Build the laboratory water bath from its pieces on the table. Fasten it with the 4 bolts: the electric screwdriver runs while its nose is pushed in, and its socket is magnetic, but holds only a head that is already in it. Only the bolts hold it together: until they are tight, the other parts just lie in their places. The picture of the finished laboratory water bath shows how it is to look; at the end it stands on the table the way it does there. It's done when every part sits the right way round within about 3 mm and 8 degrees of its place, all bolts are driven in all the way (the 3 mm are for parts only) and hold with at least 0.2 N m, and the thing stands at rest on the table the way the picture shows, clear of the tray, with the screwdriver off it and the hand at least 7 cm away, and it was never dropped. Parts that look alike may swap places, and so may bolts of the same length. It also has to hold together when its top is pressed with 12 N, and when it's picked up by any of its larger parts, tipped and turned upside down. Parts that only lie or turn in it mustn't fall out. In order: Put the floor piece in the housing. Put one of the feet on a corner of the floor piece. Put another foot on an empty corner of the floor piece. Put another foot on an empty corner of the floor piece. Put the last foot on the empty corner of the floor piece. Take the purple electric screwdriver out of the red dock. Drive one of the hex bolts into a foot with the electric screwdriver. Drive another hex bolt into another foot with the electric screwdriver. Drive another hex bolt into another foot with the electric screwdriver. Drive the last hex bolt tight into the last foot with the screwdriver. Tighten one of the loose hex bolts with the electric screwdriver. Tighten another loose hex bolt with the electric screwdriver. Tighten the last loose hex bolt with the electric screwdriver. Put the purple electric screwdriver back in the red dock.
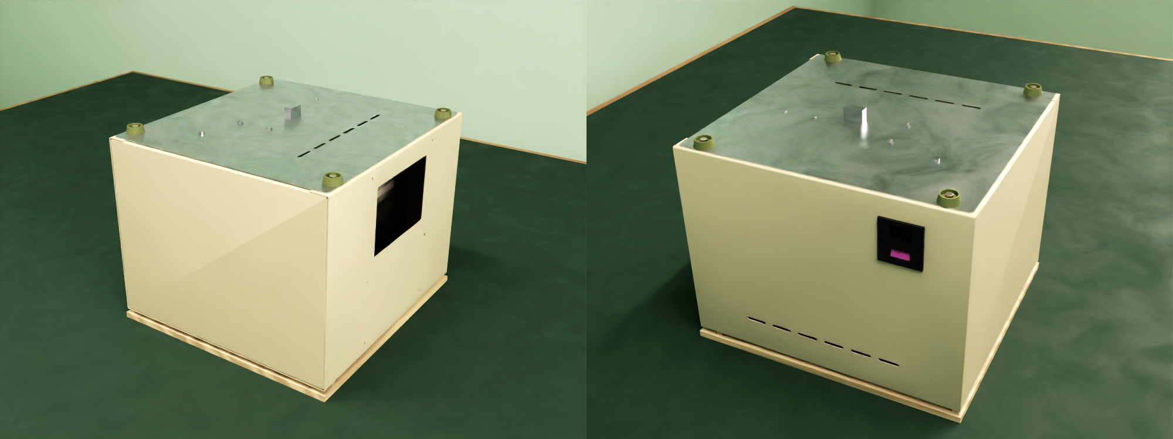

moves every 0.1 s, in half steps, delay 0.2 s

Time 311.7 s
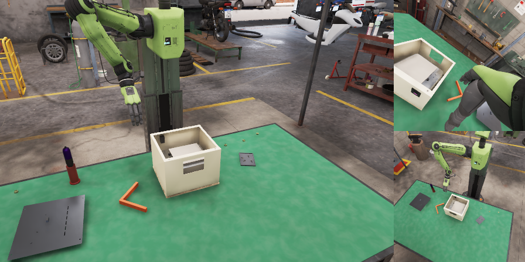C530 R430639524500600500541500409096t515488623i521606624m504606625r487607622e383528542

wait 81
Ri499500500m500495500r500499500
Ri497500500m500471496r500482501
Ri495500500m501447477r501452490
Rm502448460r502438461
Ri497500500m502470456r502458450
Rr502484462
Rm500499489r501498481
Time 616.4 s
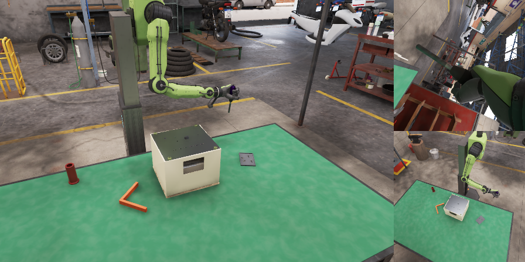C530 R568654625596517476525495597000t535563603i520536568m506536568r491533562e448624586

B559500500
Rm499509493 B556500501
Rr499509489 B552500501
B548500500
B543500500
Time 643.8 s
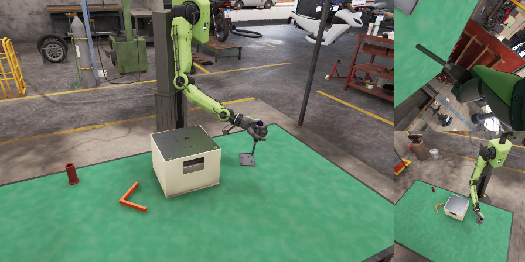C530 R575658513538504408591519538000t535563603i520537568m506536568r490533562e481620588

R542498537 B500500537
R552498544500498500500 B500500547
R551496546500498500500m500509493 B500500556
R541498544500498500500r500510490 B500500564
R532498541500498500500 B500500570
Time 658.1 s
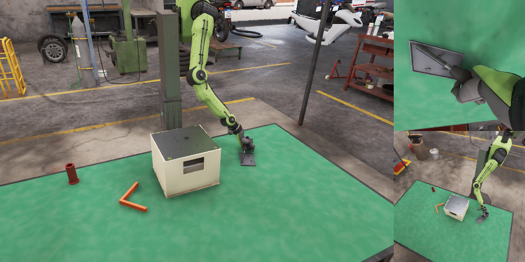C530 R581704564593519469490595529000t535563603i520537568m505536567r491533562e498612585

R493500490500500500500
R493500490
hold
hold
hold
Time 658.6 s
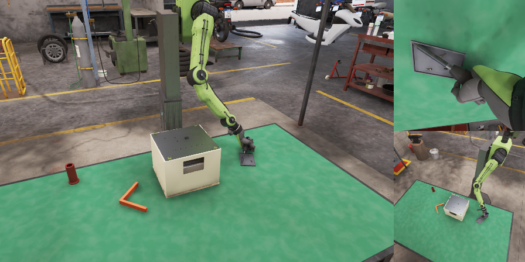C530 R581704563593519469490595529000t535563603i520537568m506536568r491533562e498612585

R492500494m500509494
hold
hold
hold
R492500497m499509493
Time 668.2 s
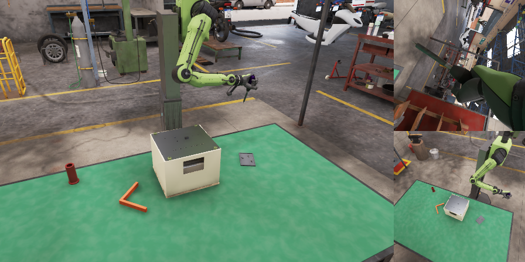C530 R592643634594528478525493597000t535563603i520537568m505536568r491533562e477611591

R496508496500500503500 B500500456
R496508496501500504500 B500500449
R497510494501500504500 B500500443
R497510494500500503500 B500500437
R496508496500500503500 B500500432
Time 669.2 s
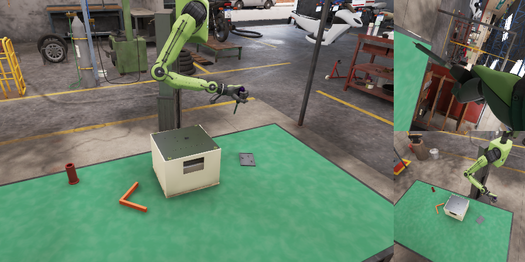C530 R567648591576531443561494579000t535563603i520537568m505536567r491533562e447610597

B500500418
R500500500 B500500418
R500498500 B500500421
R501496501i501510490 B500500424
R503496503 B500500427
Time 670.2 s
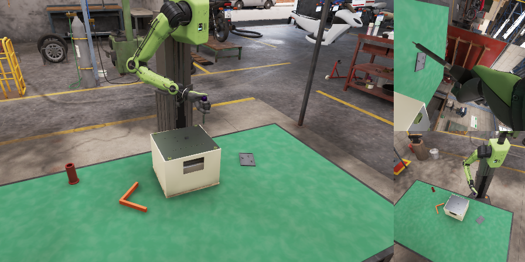C530 R509648557532532411595495532000t535563603i520537568m505536567r491533562e412610628

R507490501 B500500463
R506488503499500499500 B500500470
R506488503 B500500479
R506490500499500499500 B500500487
R506488500r500510491
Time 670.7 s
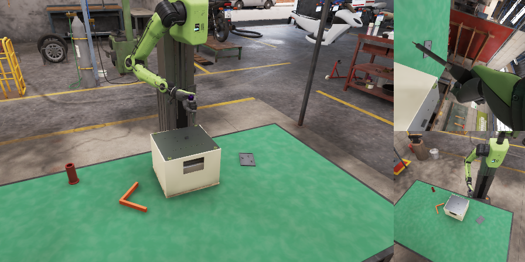C530 R492645554518529406598494516000t535563603i520537568m506536567r491533562e407611640

R506488500499500499500
R504492501
R501494501
hold
hold
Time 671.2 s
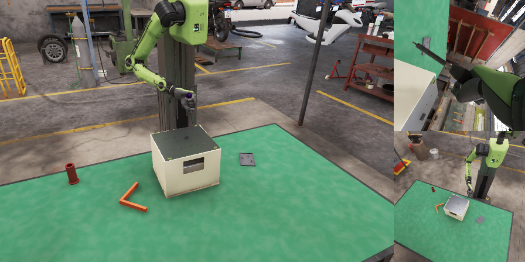C530 R490643553516528405599493514000t535563603i520537568m506536567r491533562e407611642

R499500501500500500500r499510491
Ri500509489
hold
R500498500501500499500
R500498500500500500500
hold
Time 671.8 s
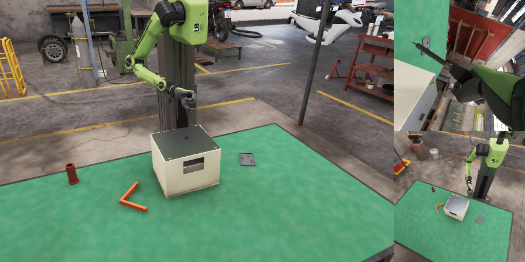C530 R490642554516527405599493515000t535563603i520537568m506536567r491533562e407611642

hold
hold
Ri501509489r498510491
hold
hold
hold
hold
hold
hold
Rr500510491
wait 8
R504492499
R516472487499500496500
R527450473493498493500
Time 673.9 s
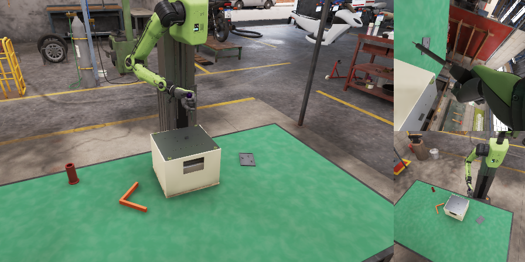C530 R490642553516527405599493515000t535563603i520537568m505536567r491533562e407611642

R536432462487498490500
R539424456486498491500r499510491
R536422454484498496500
R527432454480500503500e517512449
R507468456483502514500i501510490
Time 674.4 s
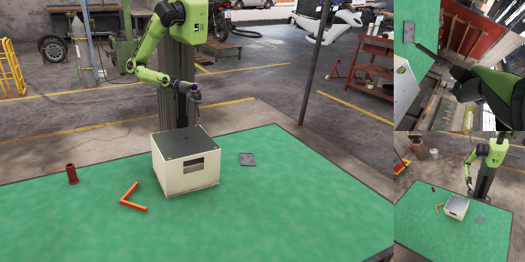C530 R500624543519514403598488518000t535563603i520537568m505536567r491533562e411615631

R492504463487504521500
R487524476494504520500
R487526487500504514500
R494514497
hold
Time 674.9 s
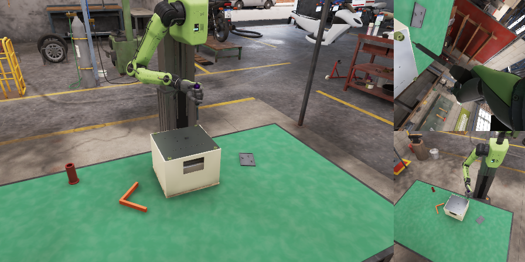C530 R499623534515507401599504515000t535563603i520537568m506536567r491533562e413616625

hold
hold
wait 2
R499498501
hold
hold
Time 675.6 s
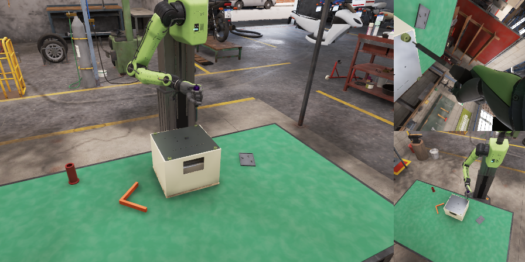C530 R498624534515507401599505515000t535563603i520537568m506536567r491533562e413616625

Rr498510491
hold
hold
hold
Rr499510491
hold
hold
hold
hold
Rr500510491
Ri501509489
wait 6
R499500501
R497506503
R496510501
R496508501r499510492
R499506501
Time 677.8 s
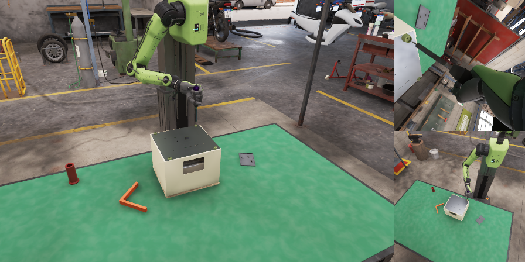C530 R498625534515507401599505515000t535563603i520537568m506536567r491533561e412615626

R499506501
R499504501
R499504501
hold
R500502500
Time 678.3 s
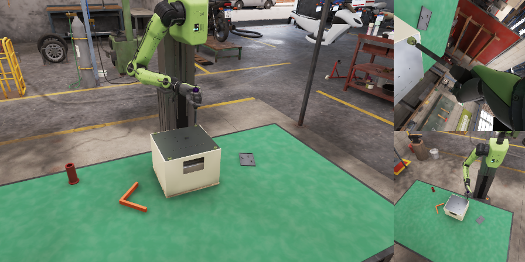C530 R498627534515507401599505515000t535563603i520537568m506536567r491533562e412616626

R500502500
Rr498510491
hold
hold
hold
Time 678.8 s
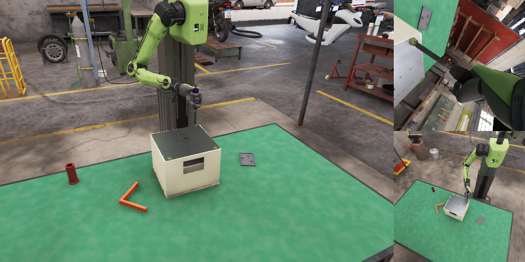C530 R497627534515507401599505515000t535563603i520537568m506536567r491533562e413616626

Rr499510491
hold
hold
hold
Rr500510491
hold
hold
R501500501
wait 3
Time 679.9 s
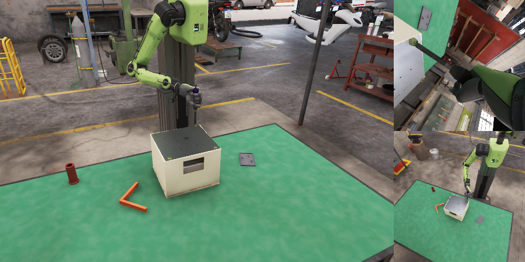C530 R497627534515507401599505515000t535563603i520537568m505536567r491533562e413616626

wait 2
R501498501
R501496501
R503494500500500500500
R504494499500502500500
R506498497r499510491
R503502500
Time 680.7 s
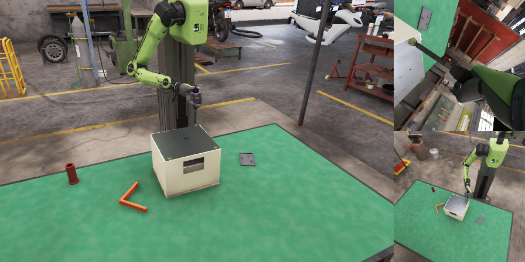C530 R498627534514507401599505515000t535563603i520537568m506536567r491533561e413616627

hold
R500502500
R500504500
R500504500501500501500
hold
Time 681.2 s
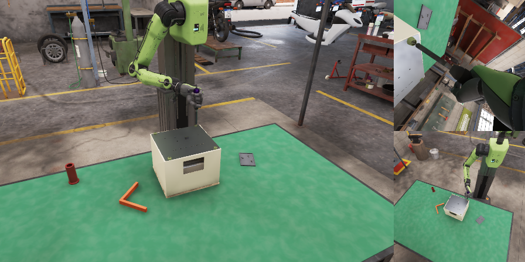C530 R498628534513507401599505514000t535563603i520537568m506536567r491533561e415617627

hold
R501500501501500499500r498510492
hold
hold
hold
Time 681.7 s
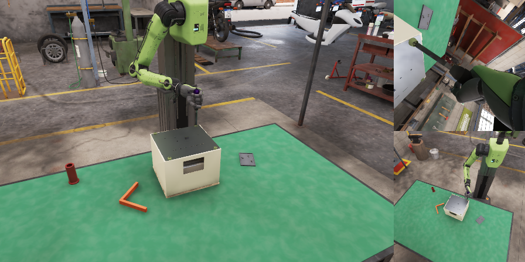C530 R498628534513507401599505513000t535563603i520537568m506536567r491533562e415617628

Rr499510491
hold
hold
Ri501510490
Rr500510491
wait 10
R500498500
R500496500
hold
R500498500r499510491
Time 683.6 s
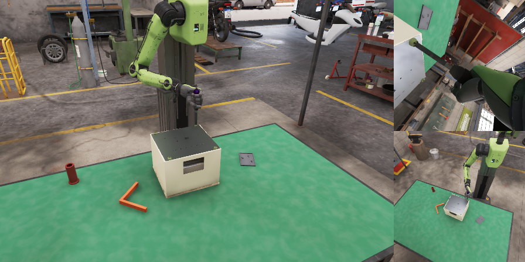C530 R498628534513507401599505513000t535563603i520537568m506536567r491533562e415617628

Rm499509494
R499502501i501509489
hold
R499504501
R500506500
hold
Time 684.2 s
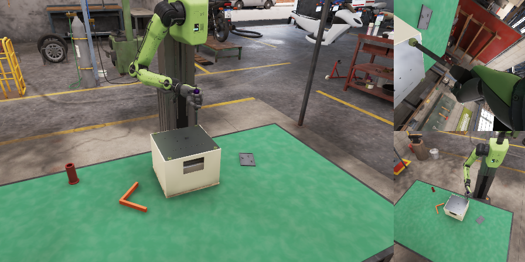C530 R498628534513507401599505514000t535563603i520537568m505536567r491533562e415617627

R499506499m500509494
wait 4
Rm501509494
hold
hold
Rr498510491
hold
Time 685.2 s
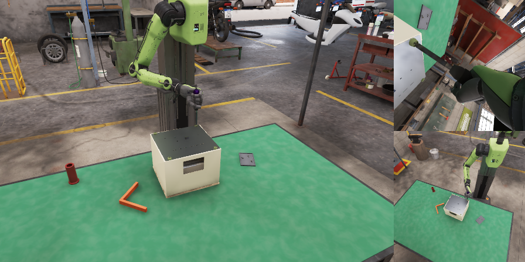C530 R498628534513507401599504513000t535563603i520537568m506536567r490533561e415617627

hold
hold
Rr499510491
Rm499508493
hold
hold
Rm500509494r500510491
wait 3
R500500500r499510492
R501496501i500510490
hold
R500496500
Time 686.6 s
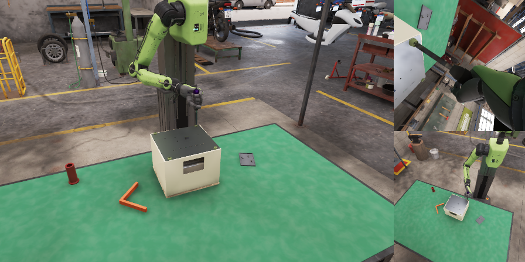C530 R498628534513508401599505513000t535563603i520537568m505536567r491533561e415617627

R499498501
R499502501t500502499
R499504501
Ri501509489
R499502501
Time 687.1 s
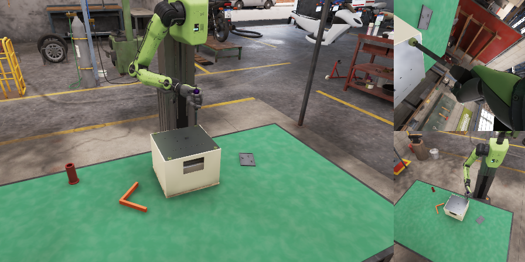C530 R498628534513507401599505514000t535563603i519537568m505536567r491533562e415617627

R499502501
R499502501
hold
hold
R500502500
hold
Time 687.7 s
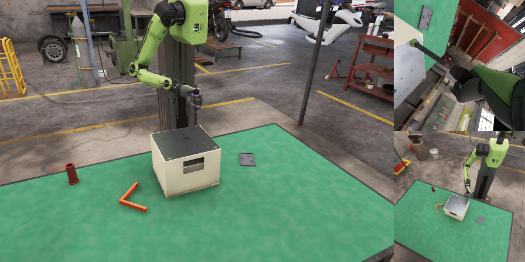C530 R498629534513507401599505514000t535563603i520537568m505536567r491533562e415617627

hold
Ri501509489
hold
hold
hold
hold
Rr499510491
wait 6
R501504499
R501506499
R501508499499502501500m501509494
R501510499
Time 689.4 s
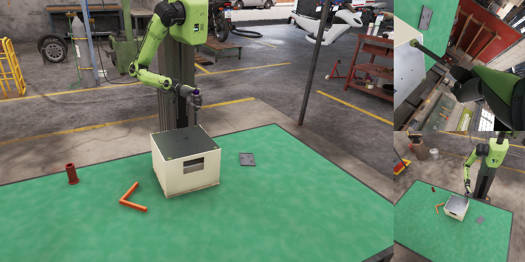C530 R498629534513508401599505513000t535563603i520537568m505536567r491533562e415617627

R501510496
R501510496m500509494
R501510496i502509490
R501508496
hold
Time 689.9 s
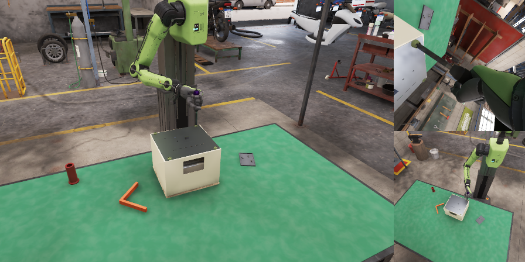C530 R498630533512508401599505512000t535563603i520537568m506536567r491533561e416618628

R503508500499502501500
hold
R501508501i501509489
R499508501497500500500m499509494
hold
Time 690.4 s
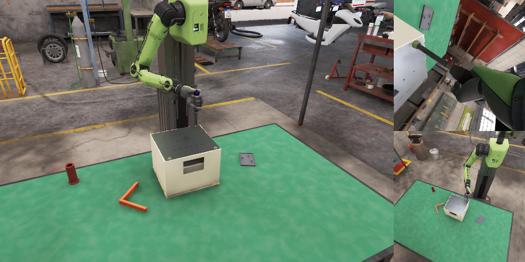C530 R498630533511508401599505512000t535563603i520537568m506536567r491533561e417618628

R499508499500500500500
R497508497
R499508496499500501500i500509489
hold
R500508497
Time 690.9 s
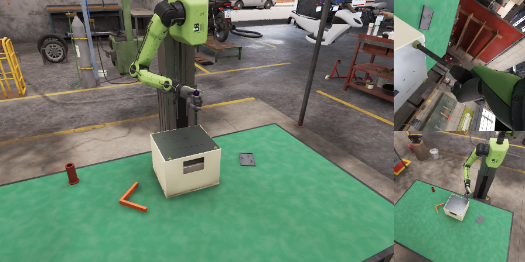C530 R498630533512508401599504513000t535563603i520537568m505536567r491533561e416618627

R503508497m500509494
R501508499
R500506500
hold
hold
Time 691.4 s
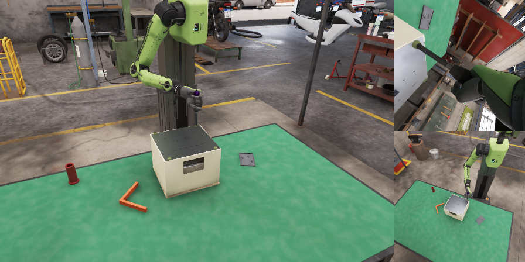C530 R498630533512508401599505512000t535563603i520537568m505536567r491533561e416618628

hold
hold
Ri501509490
Rm501509494
hold
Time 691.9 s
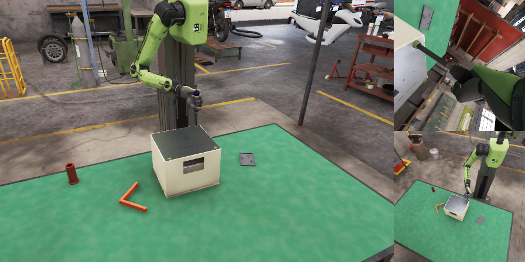C530 R498630533512508401599505512000t535563603i520537568m505536567r491533561e416618628

hold
hold
hold
Rm500509494
Rr500510492
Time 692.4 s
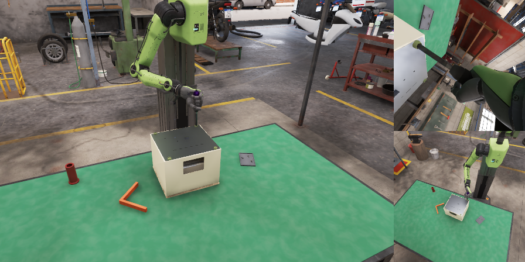C530 R498630533512508401599505512000t535563603i520537568m506536567r491533561e416618628

hold
Rm499509494
Ri501509489
hold
Rr499510491
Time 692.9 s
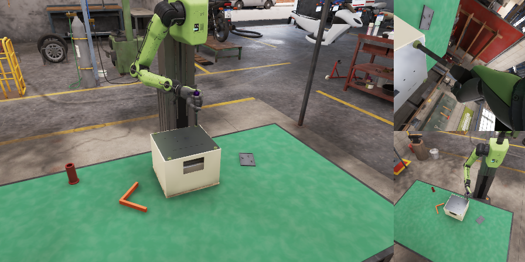C530 R498630533512508401599505512000t535563603i520537568m505536568r491533562e416618628

hold
hold
hold
hold
Rm500508493
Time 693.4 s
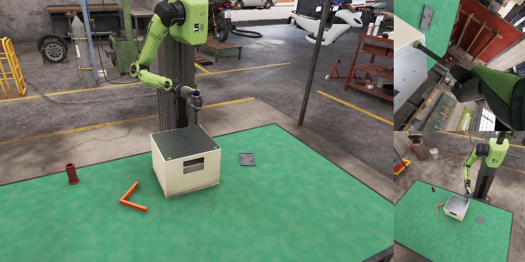C530 R498630533512508401599505512000t535563603i520537568m505536568r491533562e416618628

hold
hold
hold
hold
hold
hold
hold
hold
Rm500509494
hold
hold
hold
hold
Rr499510492
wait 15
Rm501509494r498510491
hold
hold
Rm500509494
Rr499510491
hold
hold
Rr500510491
R501490499499498499500
R507460499500496497500
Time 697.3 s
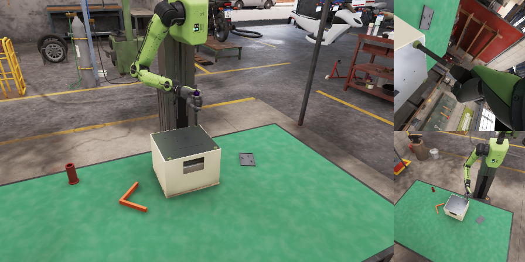C530 R498630533512508401599505512000t535563603i520537568m506536567r490533562e416618628

R517436497501498490500m499509494
R527436496509502480500
R530464496516508476500
R524502496524512479500
R518530496528514483500
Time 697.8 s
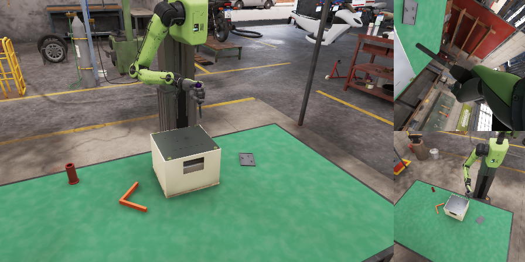C530 R502619532512511401599494512000t535563603i520537568m505536567r491533561e416618624

R517544494528514486500
R513536496524510490500
R504516499
R499504501r499510492
hold
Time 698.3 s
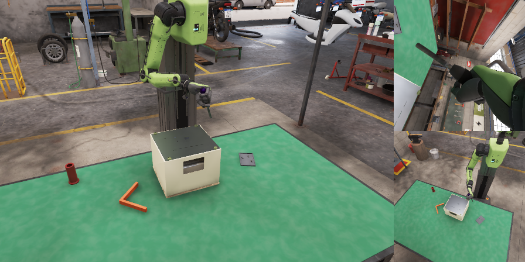C530 R507628531504532405598480498000t535563603i520537568m505536567r491533561e430624628

hold
hold
R503498503501500499500 B500500508
R513498507 B500500523
R532498513499504499500 B500500541
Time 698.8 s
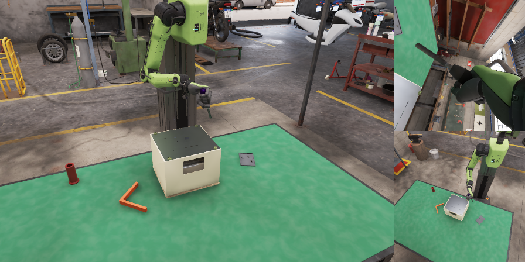C530 R507628531504532405598480498000t535563603i520537568m505536568r491533562e430624628

R552498516497504500500 B500500554
R559500517500504503500 B500500563
R549500516501504504500m500508493 B500500565
R528500512 B500500563
R503498503 B500500555
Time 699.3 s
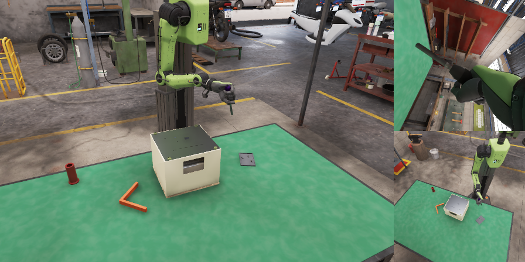C530 R547628545520531407597481515000t535563603i520537568m505536567r491533562e457628630

R477498491501500499500r498510491 B500500544
R458498480501498496500i501509489 B500500528
R449498471501496496500
R449500468503494500500
R461500474504496501500m500509494
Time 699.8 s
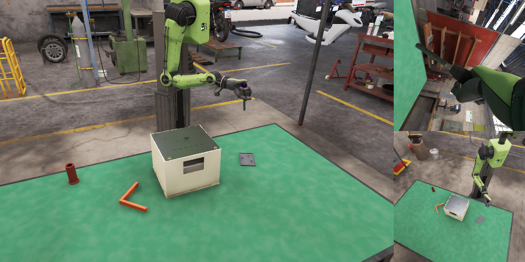C530 R558628552535530411593479530000t535563603i520537568m505536567r490533561e455627621

R480498486r499510492
R494498494
R501498501501500501500
Rr500510492
R500498500
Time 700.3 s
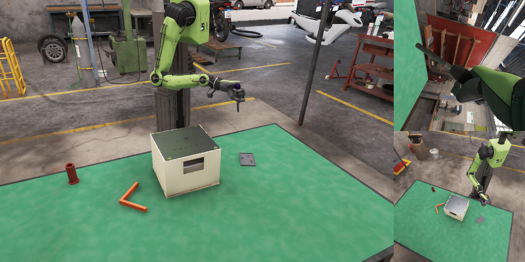C530 R552628548536532412593480531000t535563603i520537568m505536567r490533561e447624613

hold
hold
hold
hold
hold
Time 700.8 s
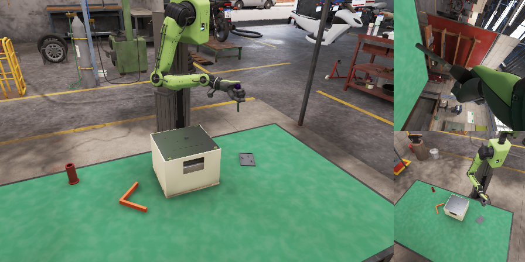C530 R552628548536532412593480531000t535563603i520537568m505536567r491533561e447624613

Rm500509495
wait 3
Rm500509494
R500500500
R507518493499500501500
R517542483494502503500
R528566475490502507500r499510491
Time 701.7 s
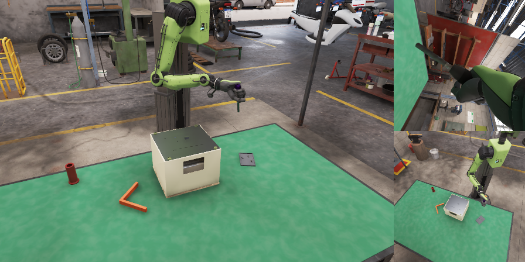C530 R552628548536532412593480531000t535563603i520537568m506536567r491533562e447624613

R534582469487502510500
R536590471486502511500
R534592472486502514500
R531592475486500517500
R530592479484500518500
